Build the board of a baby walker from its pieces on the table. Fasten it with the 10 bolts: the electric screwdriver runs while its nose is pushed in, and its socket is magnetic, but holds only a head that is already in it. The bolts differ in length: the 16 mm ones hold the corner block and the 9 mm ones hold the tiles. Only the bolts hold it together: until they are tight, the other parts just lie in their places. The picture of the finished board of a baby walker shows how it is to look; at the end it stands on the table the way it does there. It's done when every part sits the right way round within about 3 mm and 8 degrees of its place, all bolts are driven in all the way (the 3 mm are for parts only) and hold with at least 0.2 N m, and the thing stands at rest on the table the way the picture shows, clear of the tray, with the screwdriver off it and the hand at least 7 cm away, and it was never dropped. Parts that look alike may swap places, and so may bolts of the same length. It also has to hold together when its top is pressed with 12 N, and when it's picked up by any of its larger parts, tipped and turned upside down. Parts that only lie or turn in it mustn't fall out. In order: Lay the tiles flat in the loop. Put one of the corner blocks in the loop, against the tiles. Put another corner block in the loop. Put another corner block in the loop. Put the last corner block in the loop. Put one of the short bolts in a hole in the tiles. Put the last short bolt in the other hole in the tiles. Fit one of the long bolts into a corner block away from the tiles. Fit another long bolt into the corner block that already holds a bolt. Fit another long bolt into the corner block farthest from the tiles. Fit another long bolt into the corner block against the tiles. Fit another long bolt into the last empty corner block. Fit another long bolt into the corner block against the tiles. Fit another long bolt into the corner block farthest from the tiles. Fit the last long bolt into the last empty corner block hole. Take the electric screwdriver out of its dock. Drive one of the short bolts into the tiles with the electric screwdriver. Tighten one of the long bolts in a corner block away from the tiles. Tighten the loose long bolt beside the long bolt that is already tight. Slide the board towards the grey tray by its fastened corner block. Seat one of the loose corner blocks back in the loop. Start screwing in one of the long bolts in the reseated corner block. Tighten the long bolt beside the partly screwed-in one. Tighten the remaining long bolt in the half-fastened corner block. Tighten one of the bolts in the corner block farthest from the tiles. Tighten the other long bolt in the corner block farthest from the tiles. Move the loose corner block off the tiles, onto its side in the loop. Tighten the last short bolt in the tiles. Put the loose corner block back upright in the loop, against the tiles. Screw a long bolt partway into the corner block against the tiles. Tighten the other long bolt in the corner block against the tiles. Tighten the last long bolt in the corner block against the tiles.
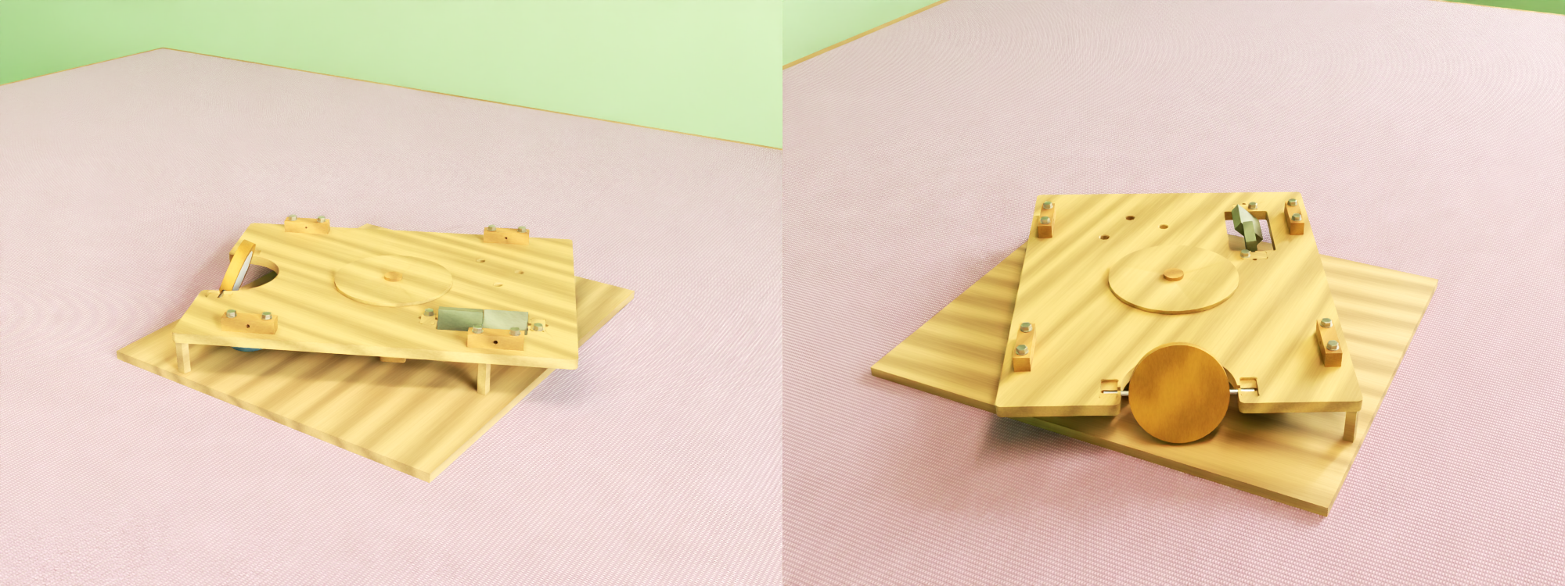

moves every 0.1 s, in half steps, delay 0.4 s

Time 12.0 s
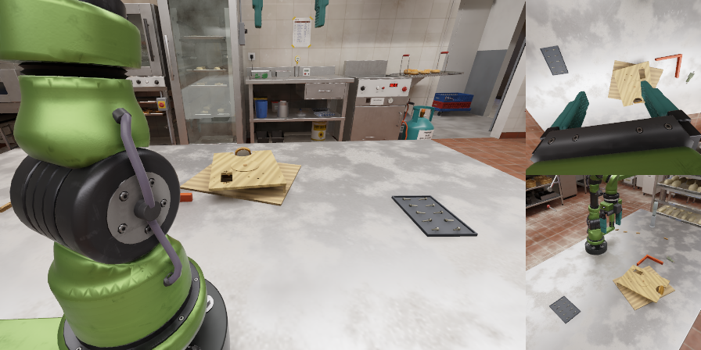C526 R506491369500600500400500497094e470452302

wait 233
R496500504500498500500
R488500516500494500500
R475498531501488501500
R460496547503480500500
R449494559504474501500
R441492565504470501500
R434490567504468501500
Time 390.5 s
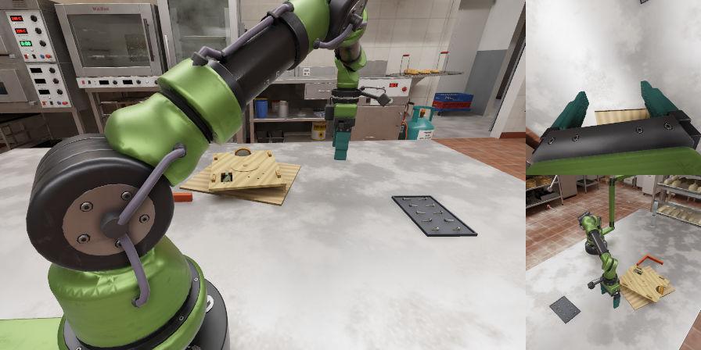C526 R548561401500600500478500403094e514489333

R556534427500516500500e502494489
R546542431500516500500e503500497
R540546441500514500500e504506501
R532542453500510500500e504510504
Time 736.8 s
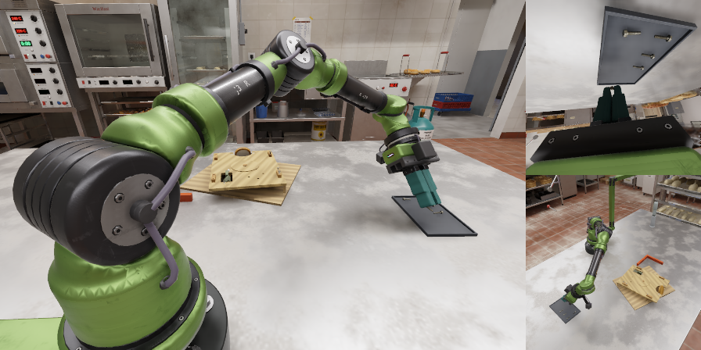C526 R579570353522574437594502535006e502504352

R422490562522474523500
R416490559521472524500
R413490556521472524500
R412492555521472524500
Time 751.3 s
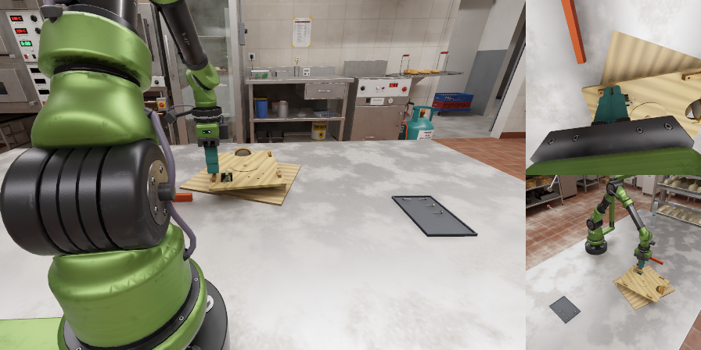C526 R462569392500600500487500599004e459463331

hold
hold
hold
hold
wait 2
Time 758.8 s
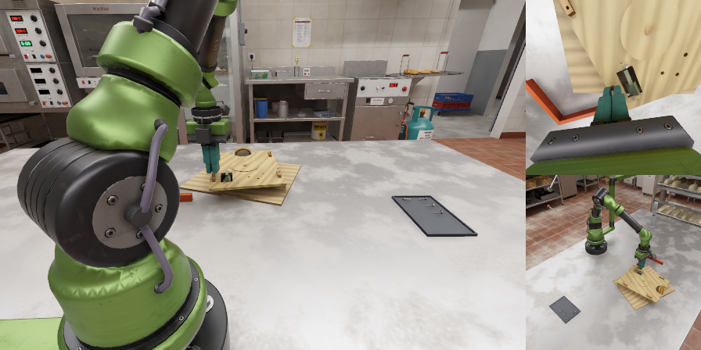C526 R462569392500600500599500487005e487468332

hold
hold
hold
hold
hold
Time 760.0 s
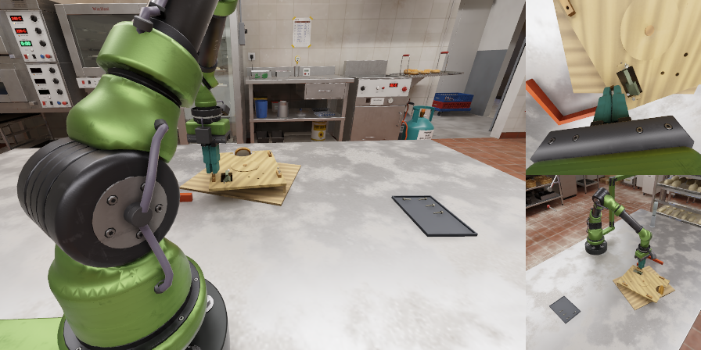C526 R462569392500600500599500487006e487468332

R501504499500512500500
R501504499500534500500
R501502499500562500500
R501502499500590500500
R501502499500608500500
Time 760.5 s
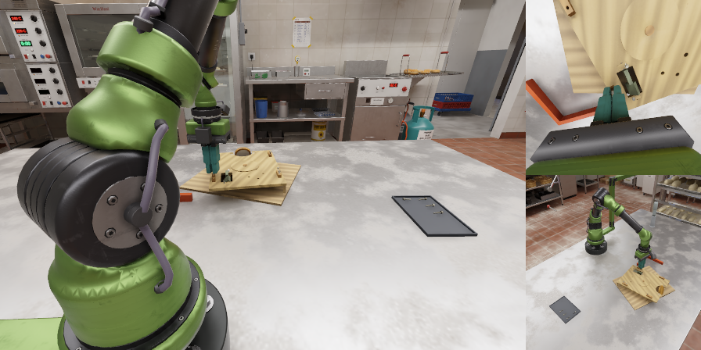C526 R462569392500600500599500487006e487468333

R500502500500614500500
R500502500499614501500
R500502500500612500500
R501502499500612500500
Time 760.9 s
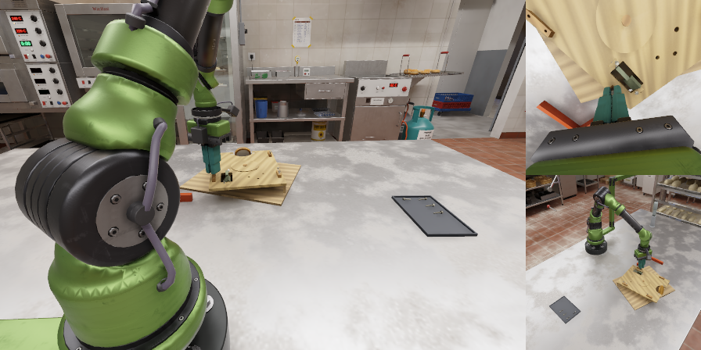C526 R462569392500600500585500447006e484467332

R501502499500614500500e482496499
R501502499500614500500
R499502499500614500500
R499502499500614500500
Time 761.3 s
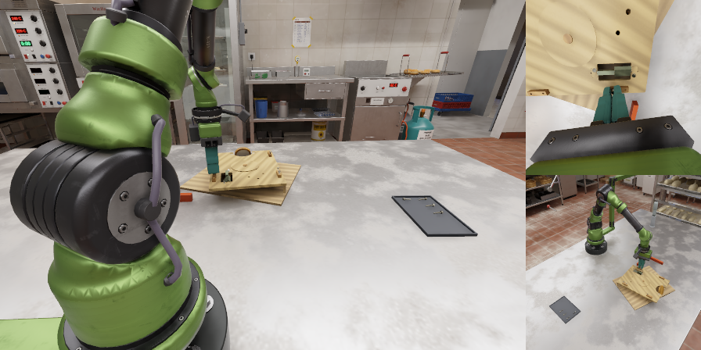C526 R462569392500600500518500402006e478465332

R500502500499612501500
R500502500499612501500
R500502500500614500500
R500502500500614500500
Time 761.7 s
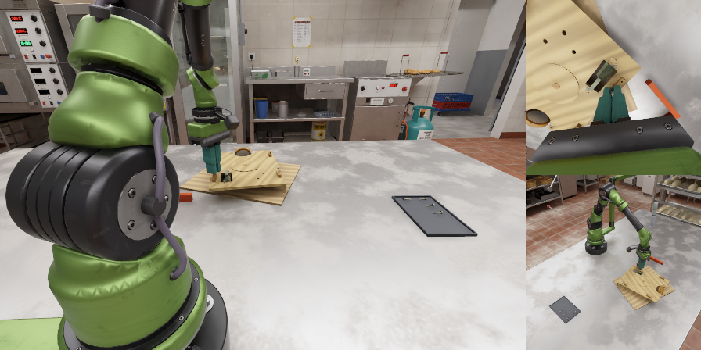C526 R462569392500600500439500421006e473464331

R499502499500612500500
R499502499500612500500
R499502499500612500500
R499502499499614501500
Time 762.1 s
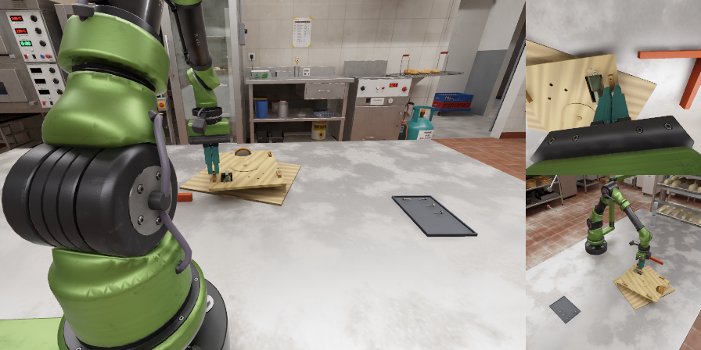C526 R462569392500600500400500492006e468463332

R499502499499614501500
R497502500500612500500
R497502500500612500500
R497502500500614500500
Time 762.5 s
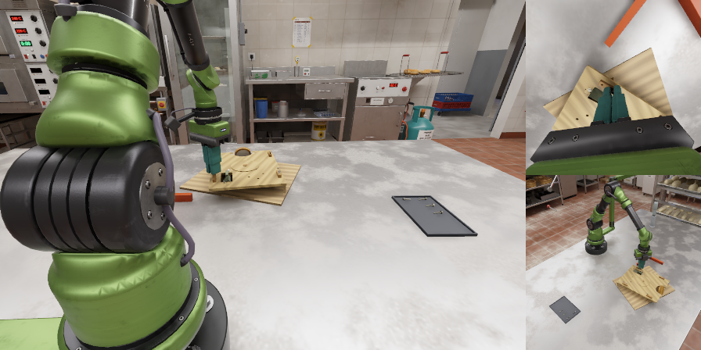C526 R462569392500600500427500568006e463463331

R497502500501614501500
R499502501501612501500e482504502
R499502501500612500500
R499502501500612500500
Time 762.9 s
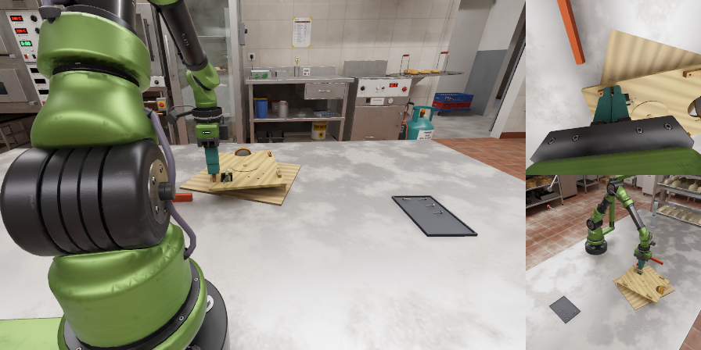C526 R462569392501600500501500600006e458463331

R500502503501614499507
R500502503500602500500
R500502503500578500500
R500502503501548499500
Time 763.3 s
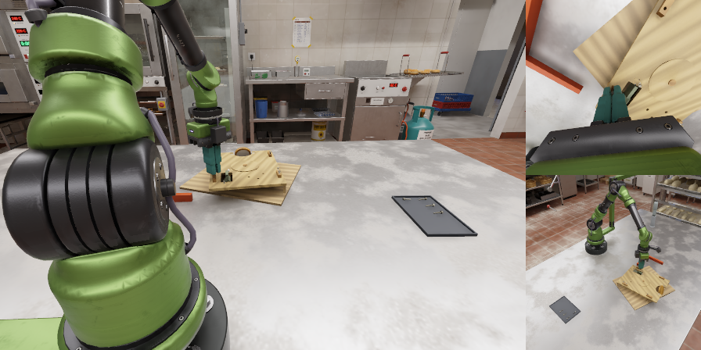C526 R462569391500600499575500566005e453464332

R500502503501522499500
hold
hold
hold
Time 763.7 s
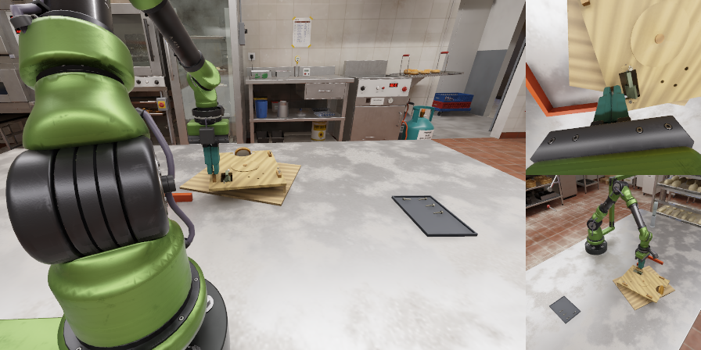C526 R462569392500600499600500500005e447465332

hold
hold
hold
hold
hold
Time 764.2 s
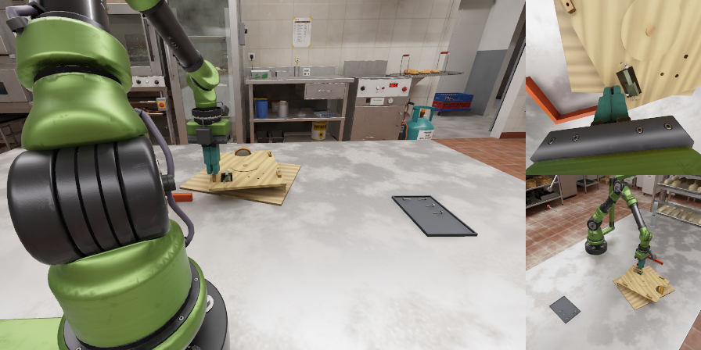C526 R462569392500600499599500489005e446465332

R501500501501498501514
R501500501501498501504
hold
hold
R500502500500500500497
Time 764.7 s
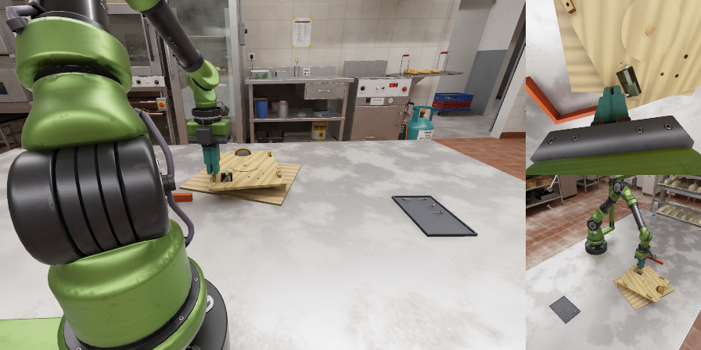C526 R462569392500600499599500489005e446465332

hold
R500500500
hold
hold
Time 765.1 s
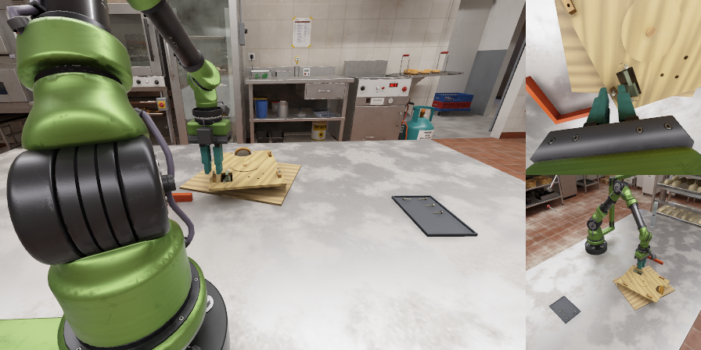C526 R462569392500600500600500490014e446465332

R500500500500500500497
hold
hold
hold
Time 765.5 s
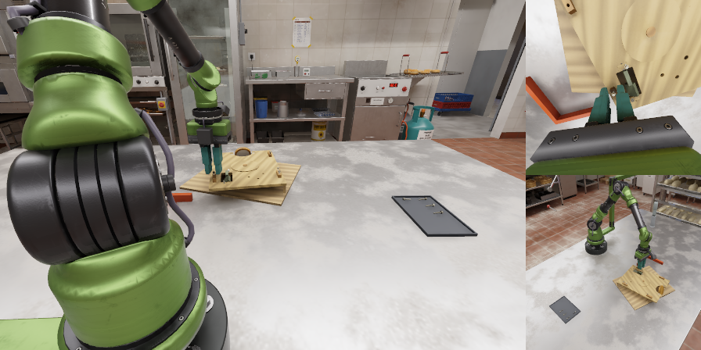C526 R462569392500600500599500490016e446465332

R500500500500500500497
hold
hold
hold
hold
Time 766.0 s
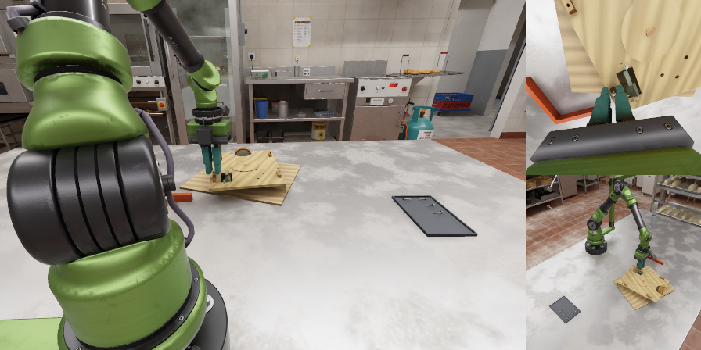C526 R462569392500600500599500490010e446465332

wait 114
R500494500
R503488500500498500500
R510478504501496499500
R520470508501492499526
R539466514503484497500
R559468521504476496500
R579478526504468496500
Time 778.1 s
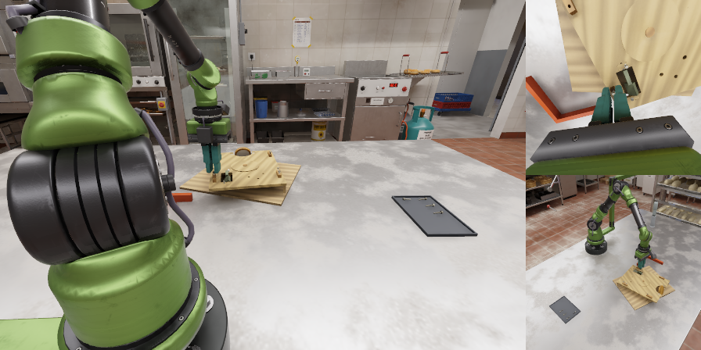C526 R462568392500600500600500490010e447465331

R592486527504464493500
R596492522502462491500
R594492521502462491500
R596490514502464491500
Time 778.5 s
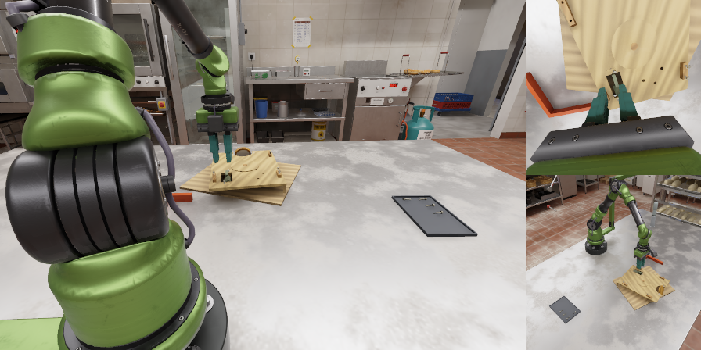C526 R470562395502600502600498502030e450463330

R597490507501466490500
R598492500501466490500
R598494497498466490500
R600496494498466490500
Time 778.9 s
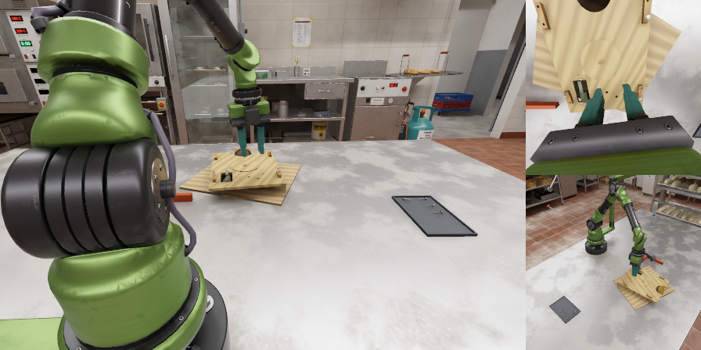C526 R487560399505600505597494525036e458465335

R599500493498466490500
R599500490497468489500
R594502486495470487500
R593502481494470489500
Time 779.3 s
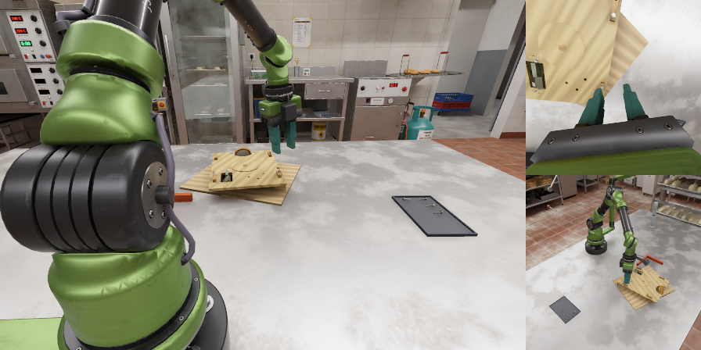C526 R511557400511599507585487552036e467467337

R592502476494470489500e552512496
R592502470492470490500
R593504466492470490500
R592508462491470489500
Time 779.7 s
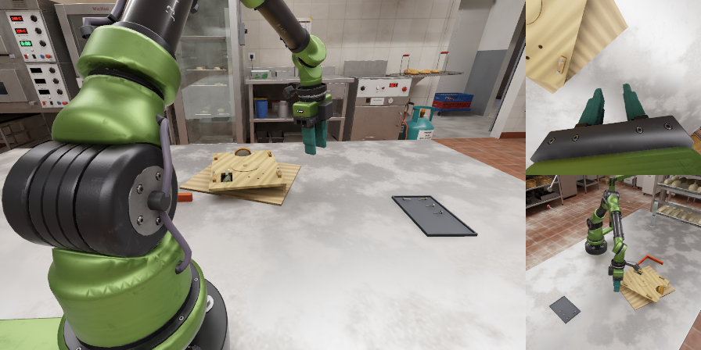C526 R532558398517598508569483570036e476470339

R587510460491472489500
R583514459490472491500
R583516456488472492500
R581522452488474492500
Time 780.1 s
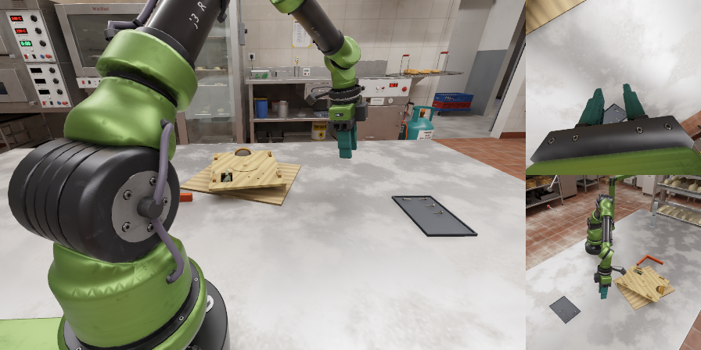C526 R552558392522597507550483585036e487473338

R581528452488476492500
R578532452488476492500
R573536453487476494500
R562540456488480495500
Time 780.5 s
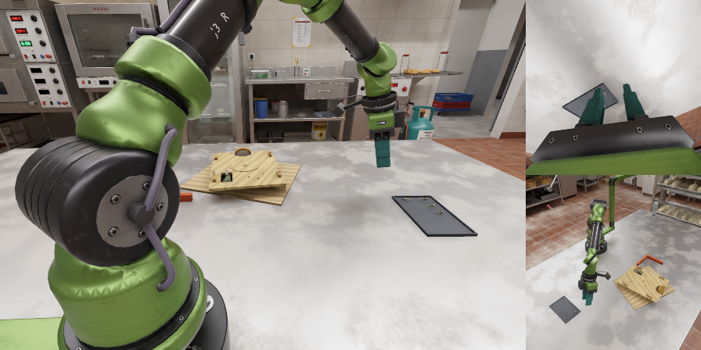C526 R570561384527596504530487595036e497477337

R549540461491484495500
R534530471496488496500
R522518482497492497500
R510510492
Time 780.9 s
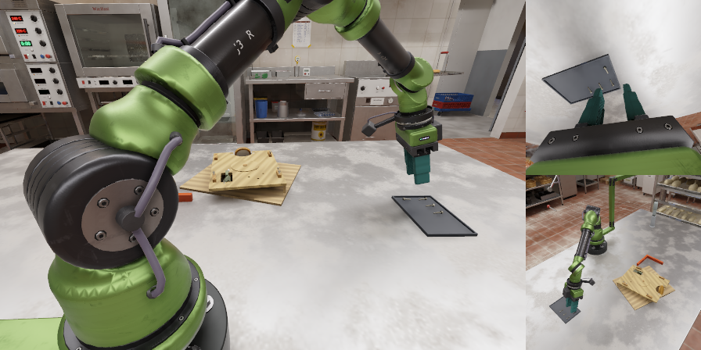C526 R585567375531595502514494599036e507484335

hold
hold
hold
hold
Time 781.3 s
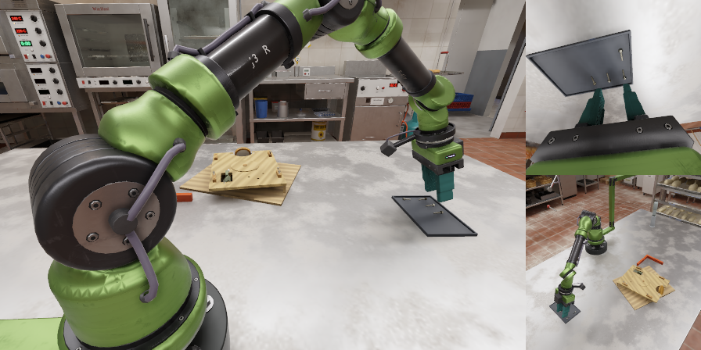C526 R595574367534594500502500600036e513488334

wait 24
R500500500500500500497
R500502500
R501508499
R501512499
R501514499500500500497
R501510499
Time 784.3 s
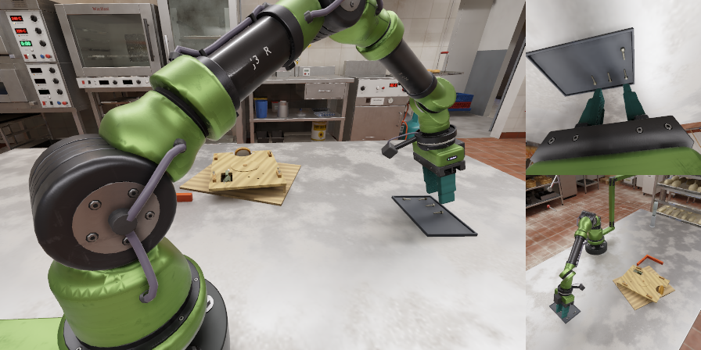C526 R595575367534594500502500600036e513488334

R501504499500500500497
hold
R500500500500500500497
hold
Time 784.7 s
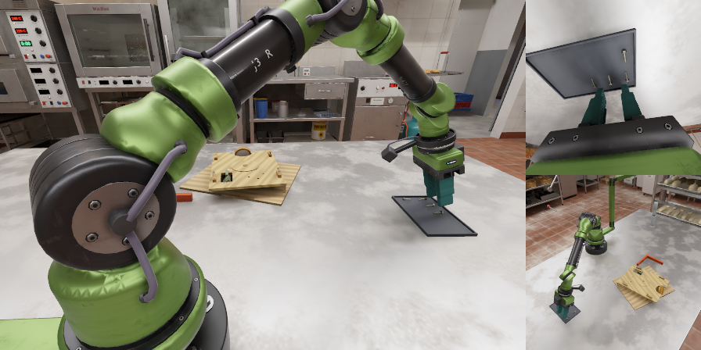C526 R595577367534594500502500600030e514489334

R500500500500500500497
hold
R500502500500500500497
R499506501
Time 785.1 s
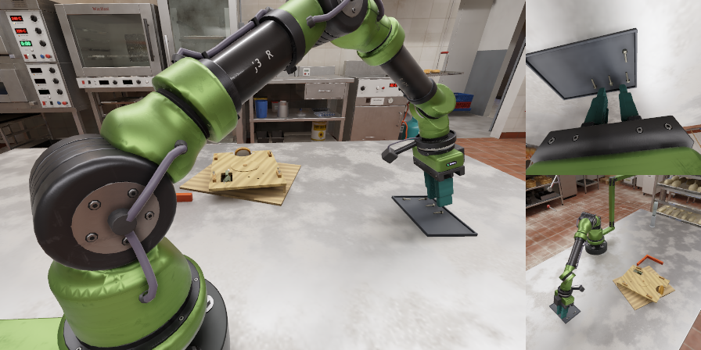C526 R595578367534594500502500600024e514490334

R499510501500500500497
R500510500
R500508500
R500508500
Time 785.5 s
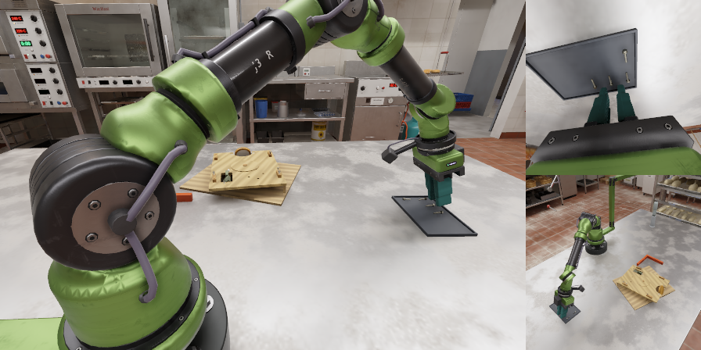C526 R595578367534594500502500600018e514490334

R500510500
R500510500
R500500500500500500503
hold
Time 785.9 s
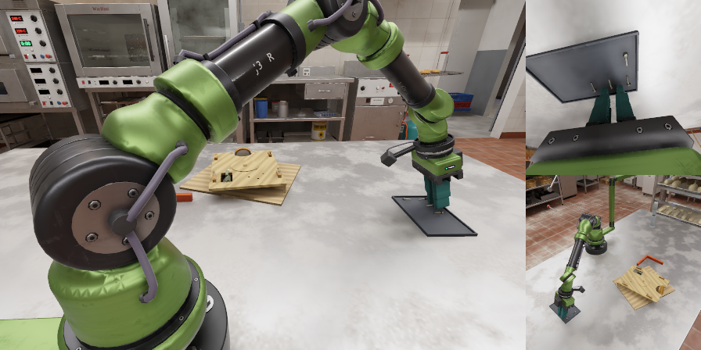C526 R595580367534594500502500600015e514491334

hold
hold
R500500500500500500497
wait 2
R500500500500500500493
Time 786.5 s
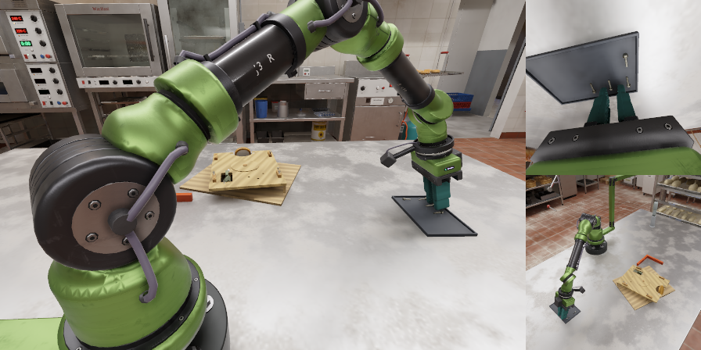C526 R595580367534594500502500600018e514491334

R500500500499500499494
R500500500499500499496
R500500500500500500497
hold
hold
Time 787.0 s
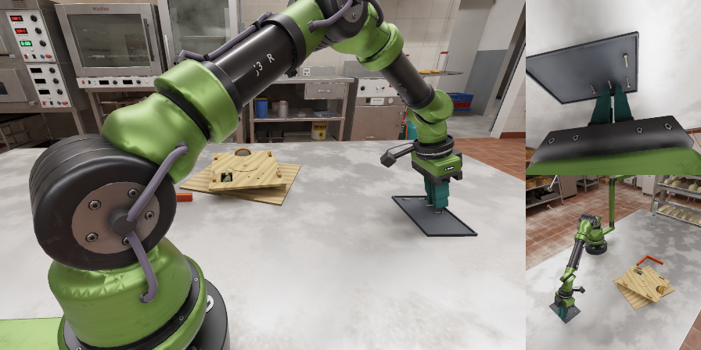C526 R595580367534594500502500600008e514491334

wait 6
R499498499
R500494497
R501490499500496500500
R500488500500490500500
R499488501500484500500
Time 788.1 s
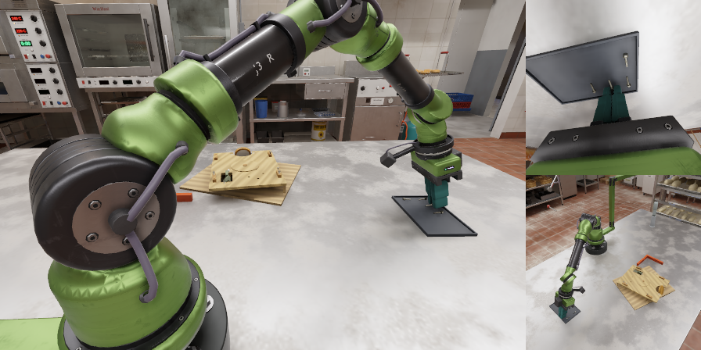C526 R595580367534594499502500600006e514491335

R500490503500476500500
R499496501500468500500
R499498501500464500500
R500498503500464500500
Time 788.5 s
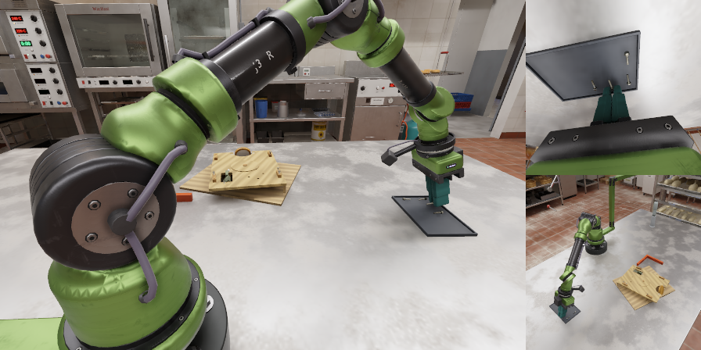C526 R595578366534594500499500600006e514489334

R499500504500462500500e508496483
R499500504500462500500e504496490
R497500503500462500500e504498493
R497498503500462500500e505500491
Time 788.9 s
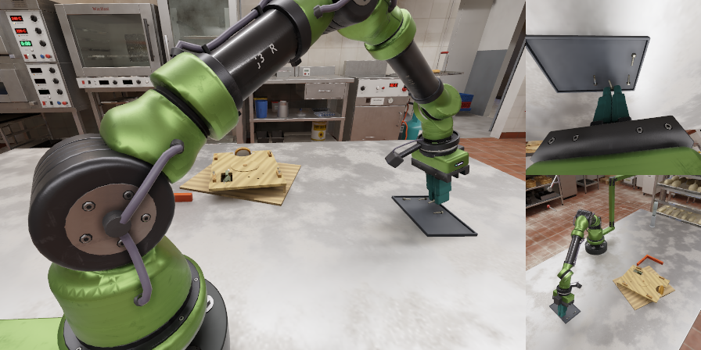C526 R595577367534594508477500597006e515487329

R497498503500462500500e505500491
R497498503500462500500e507502493
R497500503500462500500e507504495
R497502503500462500500e508506497
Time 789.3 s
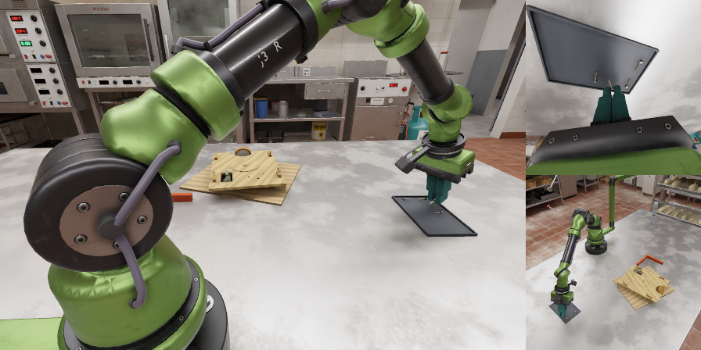C526 R594577368530594517451500587006e517486326

R496502502500462500500e508508497
R496500502500462500500e507508498
R496500502500462500500e507510501
R496500502500462500500e507514504
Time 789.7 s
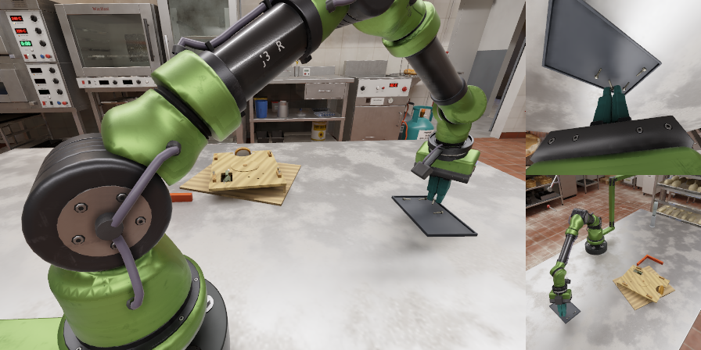C526 R594577368524594524429500570006e518486325

R496502502500462500500e507516507
R496500502500462500500e507516507
R494502500500462500500e506518508
R496500499500462500500e508520510
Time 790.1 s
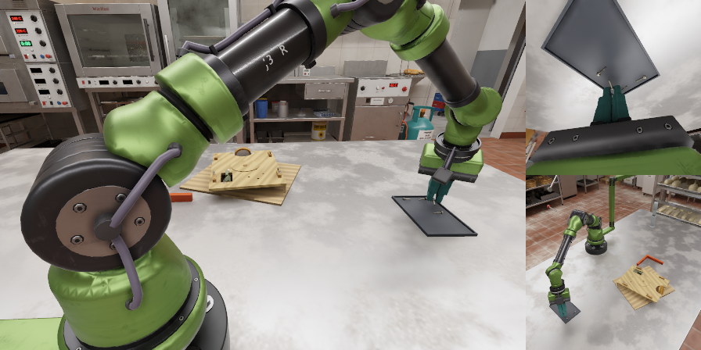C526 R593577369517594530412500548006e520488324

R494502500500462500500e506522511
R496500502500462500500e506524511
R496500502500462500500e508528512
R497498500500462500500e509528511
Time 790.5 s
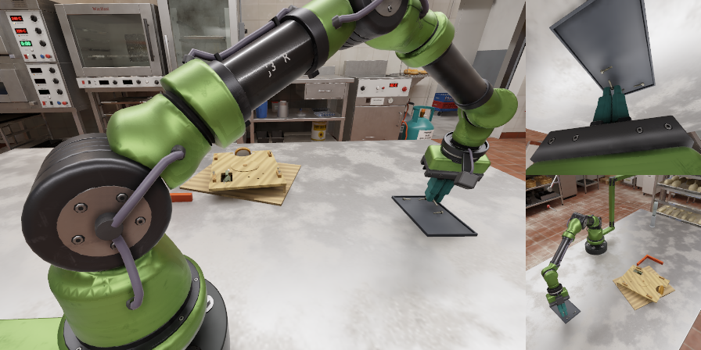C526 R592577369508594533402500522006e521491326

R496500499500462500500
R494500500500462500500e513528501
R496500499500462500500
R496500499500462500500e511532502
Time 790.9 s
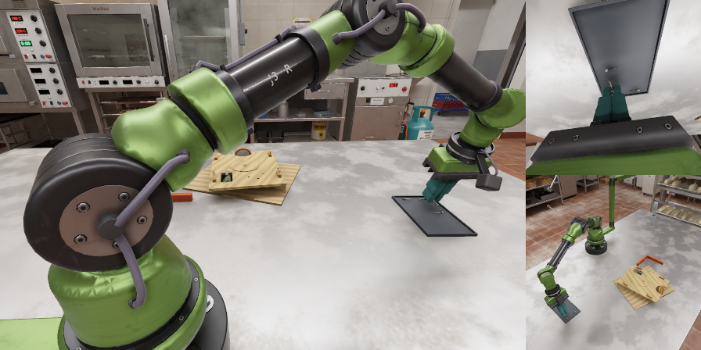C526 R591577369498594534400500494006e522496328

R496502496500462500500
R496502499500462500500
R497502494500464500500
R497504497500468500500
